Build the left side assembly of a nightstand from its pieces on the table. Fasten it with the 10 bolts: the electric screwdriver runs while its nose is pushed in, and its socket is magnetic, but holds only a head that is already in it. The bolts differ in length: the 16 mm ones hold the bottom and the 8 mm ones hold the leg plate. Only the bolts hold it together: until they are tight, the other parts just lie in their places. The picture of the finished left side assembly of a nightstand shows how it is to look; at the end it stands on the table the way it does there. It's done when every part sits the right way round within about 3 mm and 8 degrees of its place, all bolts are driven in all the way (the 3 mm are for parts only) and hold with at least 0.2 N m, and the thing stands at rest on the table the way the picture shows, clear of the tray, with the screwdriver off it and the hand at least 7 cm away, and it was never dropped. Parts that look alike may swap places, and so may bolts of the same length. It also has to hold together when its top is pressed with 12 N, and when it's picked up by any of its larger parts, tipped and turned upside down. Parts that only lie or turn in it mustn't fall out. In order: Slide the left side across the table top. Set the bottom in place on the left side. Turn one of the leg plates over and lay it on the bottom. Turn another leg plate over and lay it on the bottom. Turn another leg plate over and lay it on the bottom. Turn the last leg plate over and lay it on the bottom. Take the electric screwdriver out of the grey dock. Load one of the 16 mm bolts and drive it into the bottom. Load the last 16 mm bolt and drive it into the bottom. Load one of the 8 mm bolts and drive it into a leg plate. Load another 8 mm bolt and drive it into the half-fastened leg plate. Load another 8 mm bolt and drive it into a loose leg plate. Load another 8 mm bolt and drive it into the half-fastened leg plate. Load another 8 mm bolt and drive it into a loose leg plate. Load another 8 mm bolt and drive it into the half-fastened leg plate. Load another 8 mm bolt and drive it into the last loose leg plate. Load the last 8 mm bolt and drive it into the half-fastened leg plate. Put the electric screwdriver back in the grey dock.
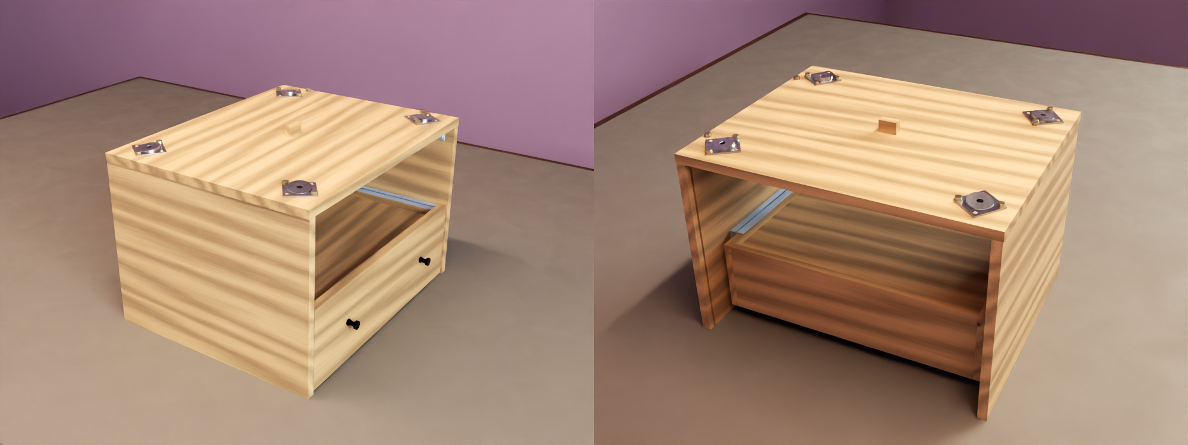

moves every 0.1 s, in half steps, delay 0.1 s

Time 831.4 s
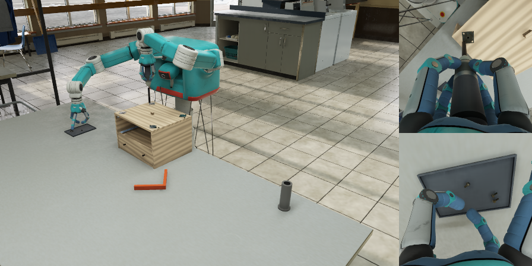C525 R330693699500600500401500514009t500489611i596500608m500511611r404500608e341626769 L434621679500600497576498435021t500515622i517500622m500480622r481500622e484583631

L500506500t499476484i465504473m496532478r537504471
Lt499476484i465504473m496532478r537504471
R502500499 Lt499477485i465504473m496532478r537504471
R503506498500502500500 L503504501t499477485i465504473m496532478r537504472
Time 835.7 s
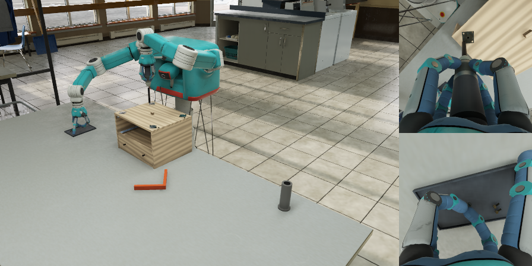C525 R332698696500600500402500520000t500494610i583500619m500506610r421500620e343628766 L434622679500600497576498435022t500515622i517500622m500480622r481500622e484583631

Ri498500501r503500502 Lt499476484i465504473m496532478r537504471
Ri497500501 Lt499476484i465504473m496532478r537504471
Lt499477485i465504473m496532478r536504472
Ri497500501m500494496 Lt499477485i465504473m496532478r536504472
Ri497500501 Lt499476484i465504473m496532478r537504471
Lt499476484i465504473m496532478r537504471
Lt499477484i465504473m496532478r537504471
Lt499477484i465504472m496532477r537504471
Lt499476484i465504473m496532478r537504471
Lt499476484i465504473m496532478r536504471
Lt499477484i465504473m496532478r537504471
Lt499477484i465504473m496532478r537504471
Lt499476484i465504473m496532478r537504471
Lt499476484i465504473m496532478r536504472
Lt499477484i465504472m496532477r536504471
Lt499477484i465504473m496532478r537504471
Lt499476484i465504473m496532478r537504471
Lt499476484i465504473m496532478r536504472
Lt499477484i465504473m496532478r536504472
Lt499477484i465504473m496532478r537504471
Lt499476484i465504473m496532478r537504471
Lt499476484i465504473m496532478r537504471
Lt499477484i465504473m496532478r536504472
Lt499477485i465504473m496532478r536504472
Lt499476484i465504473m496532478r537504471
Lt499476484i465504473m496532478r537504471
Lt499476484i465504473m496532478r537504471
Lt499477484i465504472m496532477r536504471
Li465504473m496532478r536504472
Lt499476484i465504473m496532478r537504471
Lt499476484i465504473m496532478r537504471
Lt499477484i465504473m496532478r537504471
Li465504473m496532478r536504472
Lt499476484i465504473m496532478r536504472
Lt499476484i465504473m496532478r537504471
Lt499477484i465504473m496532478r537504471
Lt499477484i465504473m496532478r537504471
Lt499476484i465504473m496532478r536504472
Lt499476484i465504473m496532478r536504472
Lt499477484i465504473m496532478r537504471
Lt499477484i465504473m496532478r537504471
Lt499476484i465504473m496532478r537504471
Re498486497 Lt499476484i465504473m496532478r536504472
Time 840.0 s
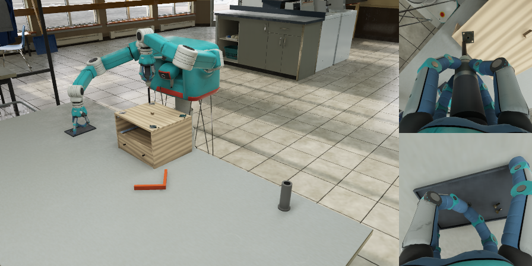C525 R332698696500600500402500520000t500494610i576500621m500505610r424500622e343628766 L434622679500600497576498435022t500515622i517500622m500480622r481500622e484583631

Re496468493 Lt499476484i465504473m496532478r536504472
R500496500e493458490 Lt499477484i465504473m496532478r537504471
Re492458488 Lt499477484i465504473m496532478r537504471
Re494460487 Lt499476484i465504472m496532478r537504471
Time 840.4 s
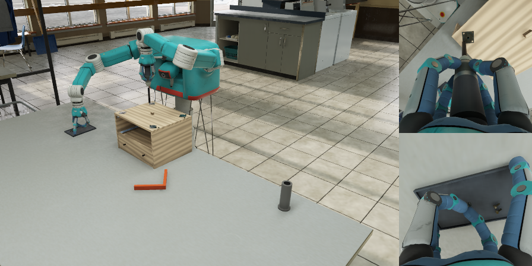C525 R332698696500600500402500520000t500494610i576500621m500505610r424500622e342623765 L434622679500600497576498435022t500515622i517500622m500480622r481500622e484583631

Re497460485 Lt499476484i465504473m496532478r536504472
Re499460484 Lt499476484i465504473m496532478r536504472
Re501460483 Lt499477484i465504473m496532478r537504471
Re504462481 Lt499477484i465504473m496532478r537504471
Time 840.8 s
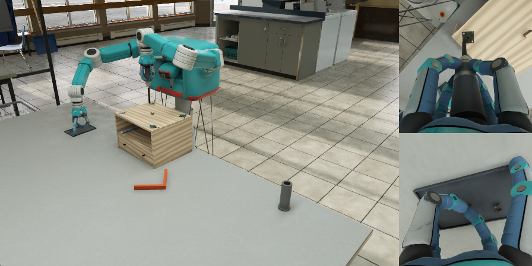C525 R332698696500600500402500520000t500494610i576500621m500505610r424500622e341614761 L434622679500600497576498435022t500515622i517500622m500480622r481500622e484583631

R500492500500506500500e505468485 L503504501t499476484i465504472m496532478r537504471
R502488499500518500500 L503502501t499476484i464504473m496532478r537504471
R503484501500536500500 L503498501t499477484i465504473m496532478r536504472
R501476502500556500500 L502490499t499477484i465504473m496533478r536504472
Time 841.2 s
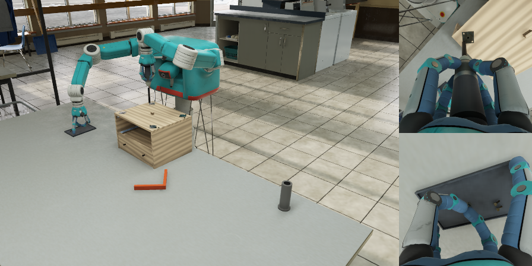C525 R332697696500600500404500530000t500494610i576500621m500505610r424500622e342608758 L434621679500600497576498435022t500515622i517500622m500480622r481500622e484583631

R504470502500574500500 L502484499t499477484i465504472m496532478r537504471
R507466503500586500500 L501476502500496500500t499476484i465504473m496533478r537503470
R508466502500594500500 L501462502498484501500t499477484i464504472m496533477r537503470
R509472503500596500500e500472500 L499458503499466503500t499476484i465504472m496533477r536504471
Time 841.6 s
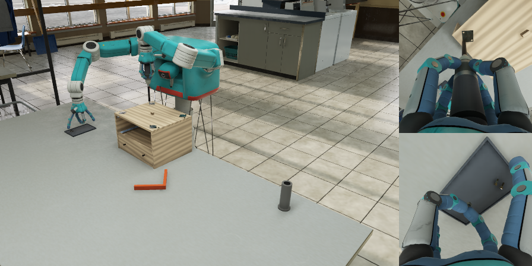C525 R332691696500600500429500571000t500494610i576500621m500505610r424500622e341603760 L434619679501600498576498436022t500515622i517500622m500480622r481500622e484581631

R509474503500598500500 L495460503501444502500t499476484i465504472m496533477r536504471
R508474502500598500500 L489462502502424503500t499476484i465504472m496533477r537504471
R511474502500596500500 L482466502503412505500t499476484i465504473m496533478r537503471e505460511
R515478505501596502500 L478472503503406505500t499476484i465504473m496533478r537503471
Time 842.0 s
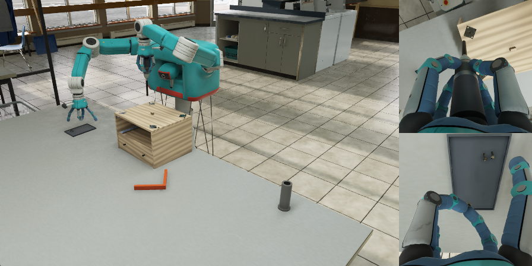C525 R334686696500600500495500600000t500494610i576500621m500505610r424500622e341598760 L432611679500600498596500470022t500515622i517500622m500480622r481500622e484575633

R517476501501598502500 L474476500503404505500t499476484i465504472m496533477r537503471
R518480502500598500500 L469482501504404502500t499477484i465504472m496533477r537503471
R518478502500596500500 L465486501507404503500t499477484i465504472m496533477r537503471e490474518
R520478501500598500500 L463490502505404504500t499476484i465504472m496533477r537503471
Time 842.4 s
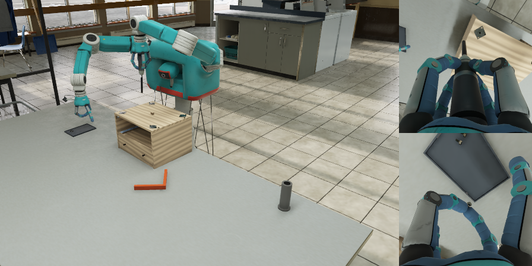C525 R338681697500600500569500572000t500494610i576500621m500505610r424500622e342592760 L425606679498600500587502548022t500515622i517500622m500480622r481500622e484568637

R520480501500598500500 L465496501505404504500t499476484i465504472m496533477r537503471
R520484501500596500500 L464498500507402503500t499477484i465504472m496533477r537503471
R520484501500598500500 L464500500507402500500t499477484i465504472m496533477r537503471e487482520
R523482502500598500500e511472491 L465502501507404500500t499477484i465504472m496533477r537503471
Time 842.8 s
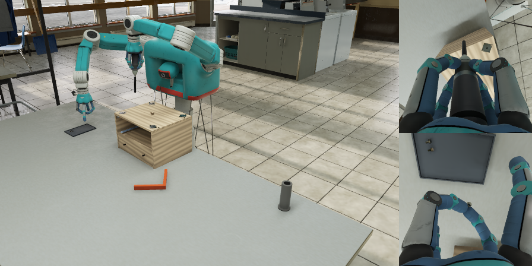C525 R342678697500600500600500507000t500494610i576500621m500505610r424500622e343587759 L417606679495600502532500595022t500515622i517500622m500480622r481500622e481564640

R524482501500596500500 L466504503507404503500t499476484i465504472m496533477r537503471
R526484500500596500500 L465508501508404502500t499477484i465504472m496533477r537503471
R524488501502596499500 L467510500509404499500t499477484i465504472m496533477r537503471
R523488499501590497500 L468512502509404499500t499477484i465504472m496533477r537503471
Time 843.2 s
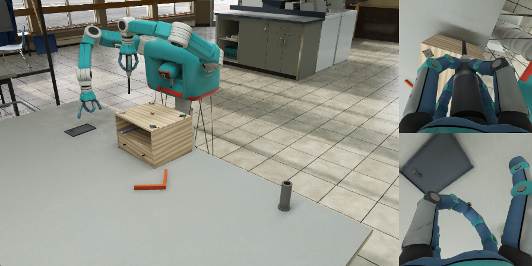C525 R347675697500600500579500439000t500494610i576500621m500505610r424500622e345582757 L409609679493600504462494592022t500515622i517500622m500480622r481500622e478561645

R526486500502578492500 L469512504509402499500t499477484i465504472m496533477r537503471e485488522
R531488499502562484500 L469514501509402499500t499477484i465503472m496533477r537503471
R531490499501544476500 L469516501509404499500t499477484i465503472m496533477r537503471
R528490499502526470500 L469518501511404498500t499477484i465503472m496533477r537503471
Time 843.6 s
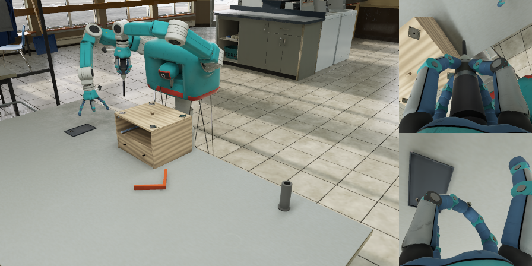C525 R353673696509600500537497407000t500494610i576500621m500505610r424500622e346579756 L401612679491599505410490542022t500515622i517500622m500480622r481500622e474560649

R525492498503516467500 L471518503512404497500t499477484i465503472m496533477r537503471
R525492498503514465500e492524505 L474518500512404497500t499477484i465503472m496533477r537503471
R523494499503514465500 L477524501512404497500t499477484i465503472m496533477r537503471e486494519
R521494499502514463500 L479526501512404497500t499477484i465503472m496533477r537503471
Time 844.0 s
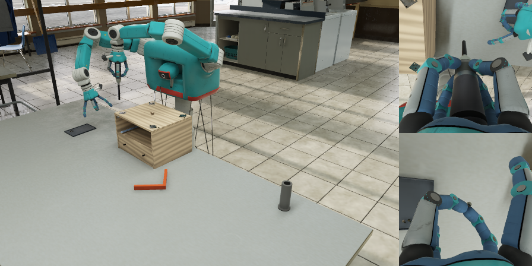C525 R359672696534594499522491403000t500494610i576500621m500505610r424500622e344584758 L395618679490599507405492471022t500515622i517500622m500480622r481500622e470560653

R521494499500514464500 L481526500511412498500t499477484i465503472m496533477r537503471
R521496499499516465500 L484530501511426498500t499477484i465503472m496533477r537503471
R522496497496516464500 L491526501508444497500t499477484i465503472m496533477r537503471
R522498497496518464500 L496520501506464498500t499477484i465503472m496533477r537503471
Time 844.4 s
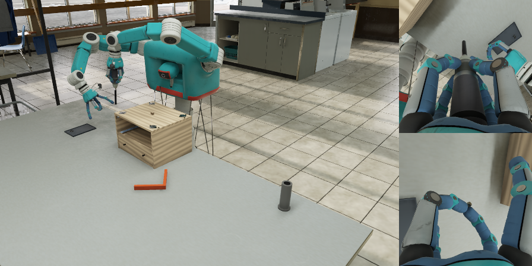C525 R364671695557582494508487401000t500494610i576500621m500505610r424500622e341591761 L391625679487599508438499421022t500515622i517500622m500480622r481500622e467559656

R521498499495518467500 L497510502503482501500t499477484i465503472m496533477r537503471
R519498497493518467500 Lt499477484i465503472m496533477r537503471
R521498496491518468500t500504498 L504496502500498500500t499477484i465503473m496533477r537503471
R522498497491518468500 Lt499477484i465503473m496533477r537503471
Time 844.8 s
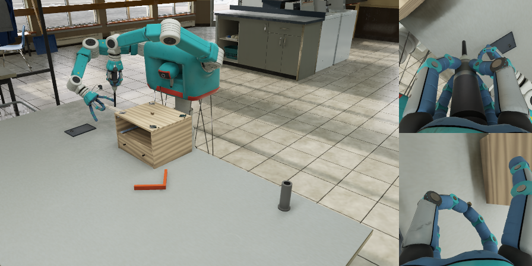C525 R369671693574564482491483402000t500494610i576500621m500505610r424500622e339600765 L390627679486599508449500414022t500515622i517500622m500480622r481500622e466560657

R522500497491520468500 Lt499477484i465503473m496533477r537503471
R519500497489522469500 L501496502t499477484i465503473m496533477r537503471
R519500497489522472500 Lt499477484i465503472m496533477r537503470
R519500497488524474500 Lt499477484i465503473m496533477r537503471
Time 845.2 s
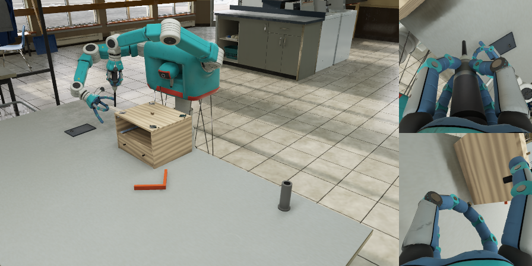C525 R373670692583544465471480406000t500495610i576500621m500505611r424500622e337609771 L390627679486599509449500414022t500515622i517500622m500480622r481500622e466560657

R520500494486526475500 Lt499477484i465503472m496533477r537503471
R520500494486528478500 Lt499477484i465503472m496533477r537503471
R525502491487526480500 Lt499477484i465503473m496533477r537503471
R531502485487522480500 Lt499477484i465503473m496533477r537503471
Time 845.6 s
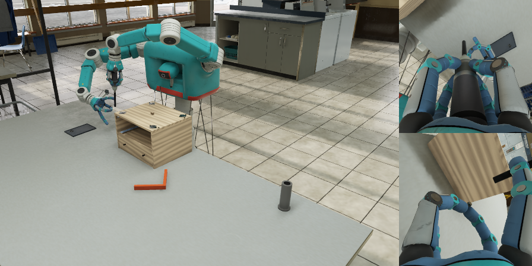C525 R377671690580525446450478416000t500495610i576500621m500505611r424500622e337618780 L390627679487599509449501414022t500515622i517500622m500480622r481500622e466560657

R533504478489518483500 Lt499477484i465503473m496533477r537503471
R535504477493512490500 Lt499477484i465503473m496533477r537503471
R530500480497506495500 Lt499477484i465503473m496533477r537503471
R523498485 Lt499477484i465503473m496533477r537503471
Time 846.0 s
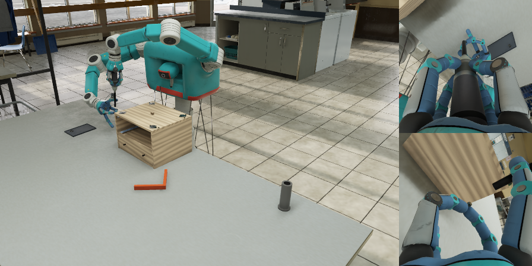C525 R383672685576513436439479423000t500495610i576500621m500505611r424500622e339628782 L390628679487599509449501414022t500515622i517500622m500480622r481500622e466560657

R512498492 Lt499477484i465503473m496533477r537503471
R505498497 Lt499477484i465503473m496533477r537503471
Lt499477484i465503473m496533477r537503471
Lt499477484i465503473m496533477r537503471
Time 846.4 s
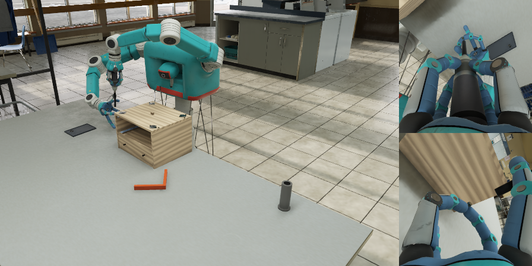C525 R386672683575512436438479424000t500495610i576500621m500505611r424500622e340629780 L390628679487599509449501414022t500515622i517500622m500480622r481500622e466560657

Lt499477484i465503473m496533477r537503471
Lt499477484i465503473m496533477r537503471
Lt499477484i465503473m496533477r537503471
Lt499477484i465503473m496533477r537503471
Lt499477484i465503473m496533477r537503471
Lt499477484i465503473m496533477r537503471
Lt499477484i465503473m496533477r537503471
Lt499477484i465503473m496533477r537503471
Lt499477484i465503473m496533477r537503471
Lt499477484i465503473m496533477r537503471
Lt499477484i465503473m496533477r537503471
Lt499477484i465503473m496533477r537503471
Lt499477484i465503473m496533477r537503471
Lt499477484i465503473m496533477r537503471
Lt499477484i465503473m496533477r537503471
Lt499477484i465503473m496533477r537503471
Lt499477484i465503473m496533477r537503471
Lt499477484i465503473m496533477r537503471
Lt499477484i465503473m496533477r537503471
Lt499477484i465503473m496533477r537503471
Lt499477484i465503473m496533477r537503471
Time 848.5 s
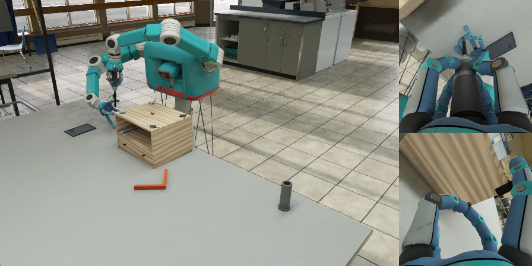C525 R386672683575512436439479424000t500495610i576500621m500505611r424500622e340630780 L390628679487599509449501414022t500515622i517500622m500480622r481500622e466560657

Lt499477484i465503473m496533477r537503471
Lt499477484i465503473m496533477r537503471
Lt499477484i465503473m496533477r537503471
Lt499477484i465503473m496533477r537503471
Lt499477484i465503473m496533477r537503471
Lt499477484i465503473m496533477r537503471
Lt499477484i465503473m496533477r537503471
Lt499477484i465503473m496533477r537503471
Lt499477484i465503473m496533477r537503471
Lt499477484i465503473m496533477r537503471
Lt499477484i465503473m496533477r537503471
Li465503473m496533477r537503471
Li465503473m496533477r537503471
Li465503473m496533477r537503471
Li465503473m496533477r537503471
Li465503473m496533477r537503471
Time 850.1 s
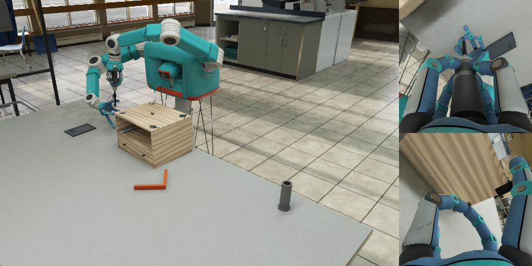C525 R386672683575512436439479424000t500495610i576500621m500505611r424500622e340630780 L390628679487599509449501414022t500515622i517500622m500480622r481500622e466560657

R501494502 Li465503473m496533477r537503471
R501486502 Lt499477485i465503473m496533477r537503471
R501476502 Lt499477485i465503473m496533477r537503471
R502466499 Li465503473m496533477r537503471
R502462496 Lt499477484i465503473m496533477r537503471
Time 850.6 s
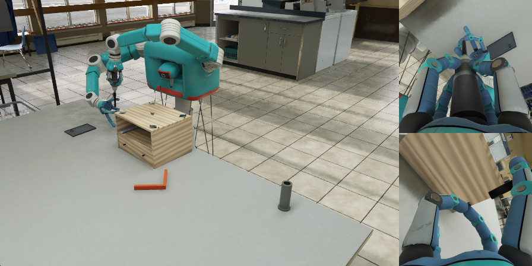C525 R386669683575512436439479424000t500495610i576500621m500505611r424500622e339628780 L390628679487599509449501414022t500515622i517500622m500480622r481500622e466560657

R502470499 Lt499477484i465503473m496533477r537503471
R503482501m500494495 Li465503473m496533477r537503471
R503488501 Li465503473m496533477r537503471
Li465503473m496533477r537503471
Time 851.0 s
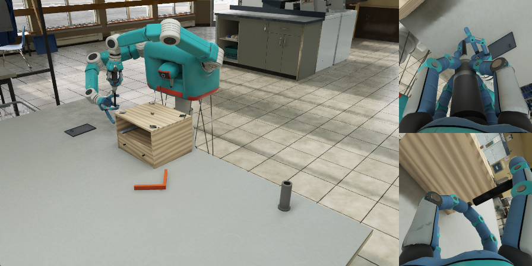C525 R386665682575512436439479424000t500495610i576500621m500505610r424500622e338625781 L390628679487599509449500414022t500515622i517500622m500480622r481500622e466560657

Lt499477485i465503473m496533477r537503471
Lt499477485i465503473m496533477r537503471
Li465503473m496533477r537503471
Li465503473m496533477r537503471
Lt499477484i465503473m496533477r537503471
Lt499477484i465503473m496533477r537503471
Li465503473m496533477r537503471
Lt499477485i465503473m496533477r537503471
Lt499477485i465503473m496533477r537503471
R503492501 Li465503473m496533477r537503471
R503490501 Li465503473m496533477r537503471
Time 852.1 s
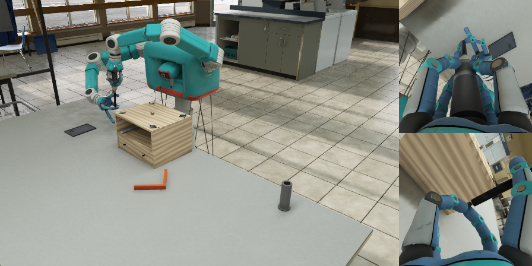C525 R386664682575512436439479424000t500495610i576500621m500505610r424500622e338624781 L390628679487599509449501414022t500515622i517500622m500480622r481500622e466560657

Li465503473m496533477r537503471
R500492500 Li465503473m496533477r537503471
Li465503473m496533477r537503471
R502492499 Li464503473m496533477r537503471
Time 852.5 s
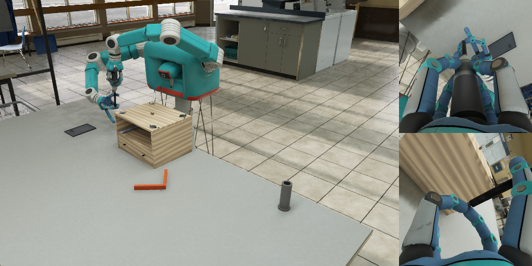C525 R386663682575512436439479424000t500495610i576500621m500505610r424500622e338624781 L390627679487599509449501414022t500515622i517500622m500480622r481500622e466560657

Li465503473m496533477r537503471
R501494502 L501496502500494500500i465503473m496533477r537503471
R501494502 L501496502502476496500i464503473m496533477r537503471
L504496502504454495500i464503473m496533477r537503471
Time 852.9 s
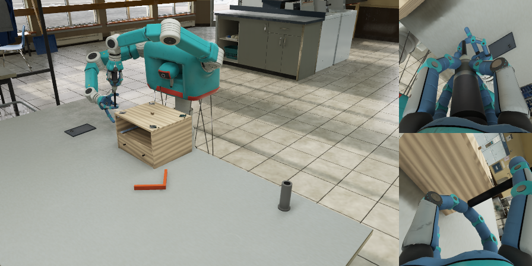C525 R386663682575512436439479424000t500495610i576500621m500506611r424500622e338624781 L390627679487599509449501414022t500515622i517500622m500480622r481500622e466560657

L504496502507436496500i465503473m496533477r537503471
L504494502508426495500t499477484i465503472m496533477r537503471
L502496503509424492500t499477484i464503472m496533476r537503470
R501496502 L502496503509424492500i464503473m496533477r537503471
